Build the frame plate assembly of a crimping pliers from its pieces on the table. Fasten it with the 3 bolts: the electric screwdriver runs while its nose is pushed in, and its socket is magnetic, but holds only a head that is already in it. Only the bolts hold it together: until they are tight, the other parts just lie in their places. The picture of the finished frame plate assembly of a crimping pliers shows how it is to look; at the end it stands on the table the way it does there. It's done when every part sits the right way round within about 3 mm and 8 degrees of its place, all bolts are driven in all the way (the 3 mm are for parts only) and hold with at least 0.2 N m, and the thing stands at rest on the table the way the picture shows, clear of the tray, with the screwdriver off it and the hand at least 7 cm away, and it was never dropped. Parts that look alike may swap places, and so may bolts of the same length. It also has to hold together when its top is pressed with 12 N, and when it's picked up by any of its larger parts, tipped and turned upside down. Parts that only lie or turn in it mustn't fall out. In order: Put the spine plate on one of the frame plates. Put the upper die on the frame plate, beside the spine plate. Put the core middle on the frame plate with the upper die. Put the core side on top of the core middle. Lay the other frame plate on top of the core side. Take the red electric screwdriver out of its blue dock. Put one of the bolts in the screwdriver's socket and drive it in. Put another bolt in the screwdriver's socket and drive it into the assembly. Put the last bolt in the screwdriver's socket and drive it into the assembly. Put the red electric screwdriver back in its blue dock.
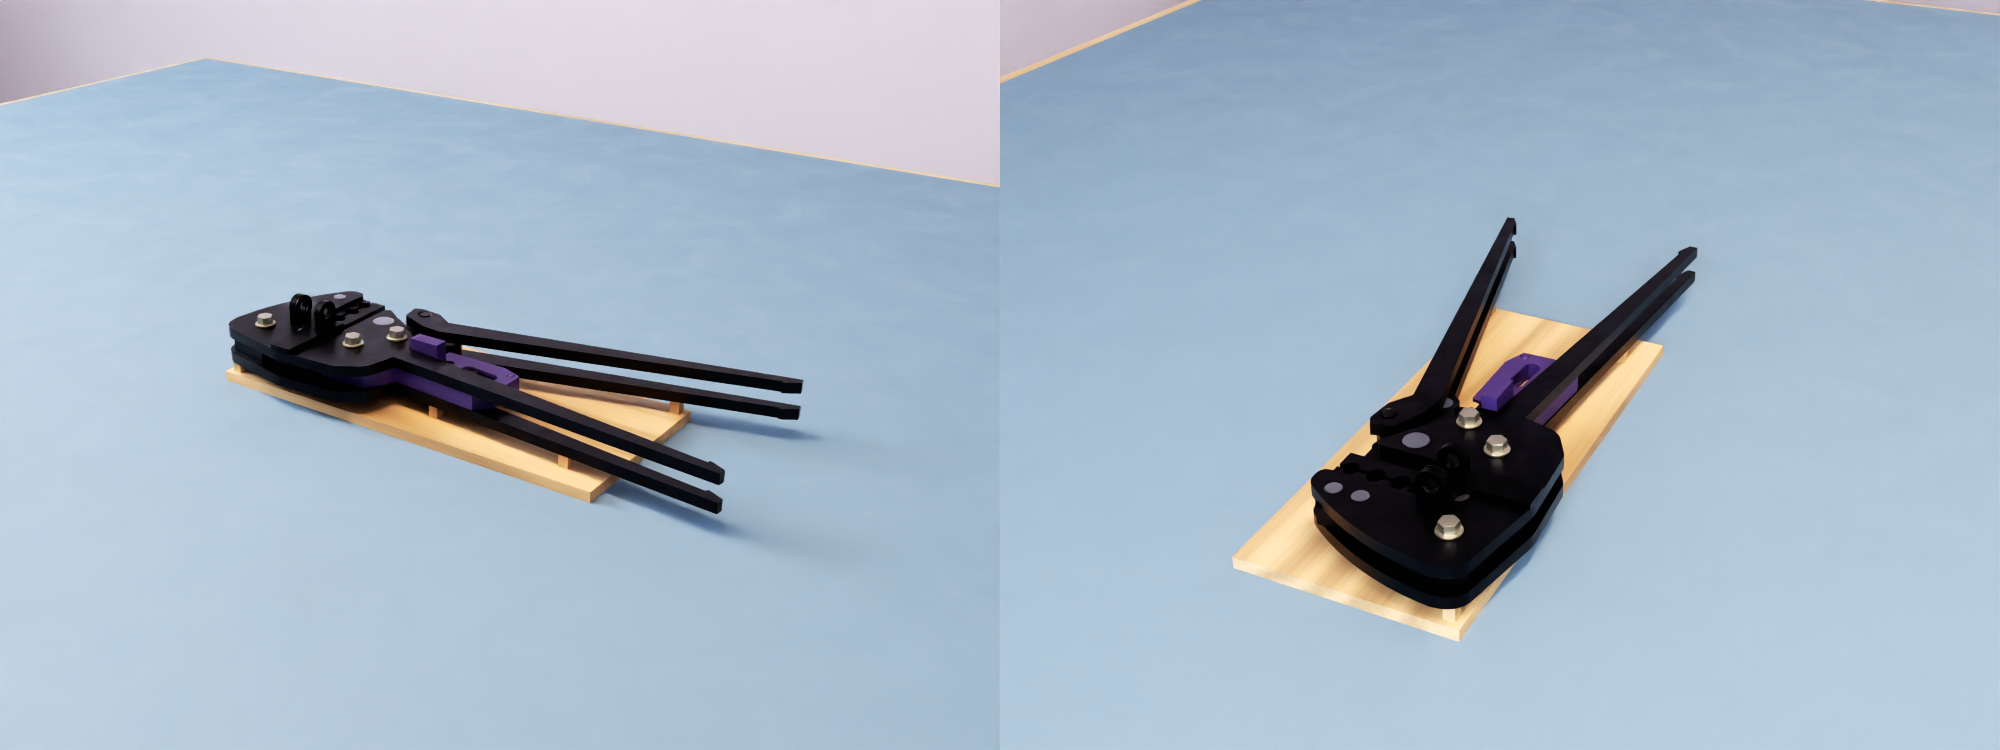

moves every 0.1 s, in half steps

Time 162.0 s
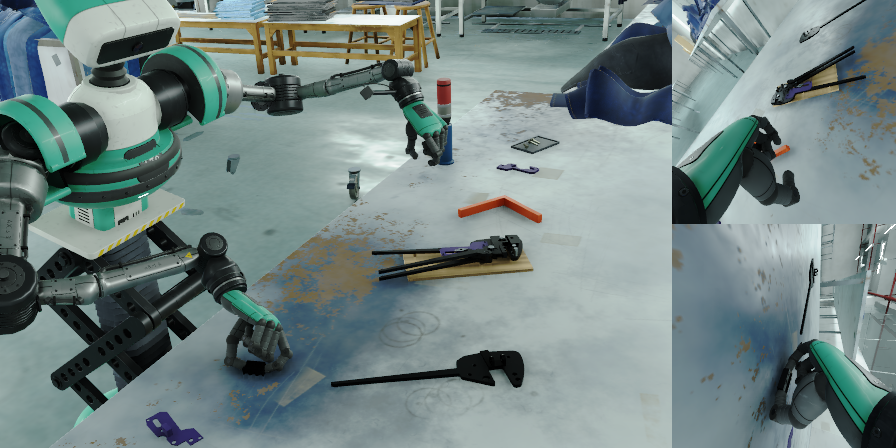C526 R449677490482574435597501475018t517524606i517570607m506545563r490543556l478542551e361627484 L536647634500600502448498585027t516482607i516424607m506456574r490460566l479461560e455617695

R500506500500500502500
hold
hold
hold
hold
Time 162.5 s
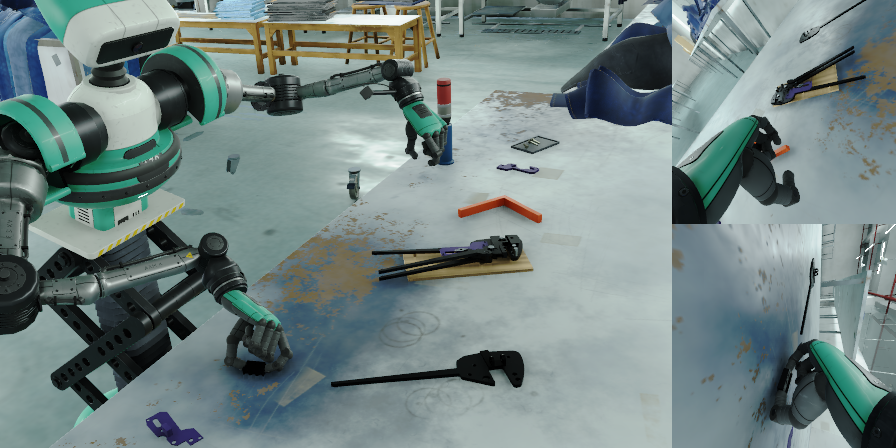C526 R449677490482573435597501475018t517524606i517570607m506545563r490543556l478542551e361627484 L536647634500600502448498585027t516482607i516424607m506456574r490460566l479461560e455617695

Re491520507
Rt501507498i501493497
Rt500503499i500497499
Rt500499500i500501500
